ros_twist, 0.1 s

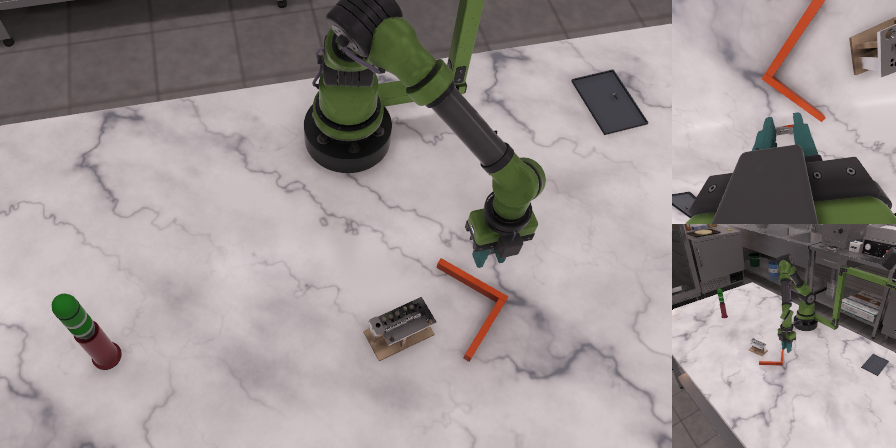R 341 169 76, 0 0 -100, 4 -100 0, 27. Camera 816 -187 1096, -49 10 -86, 20 98 0

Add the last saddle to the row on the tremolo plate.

twist: {linear: {x: 0.049, y: -0.100, z: 0.022}, angular: {x: 0.02, y: 0.02, z: 1.42}}
gripper: {position: 0.000}
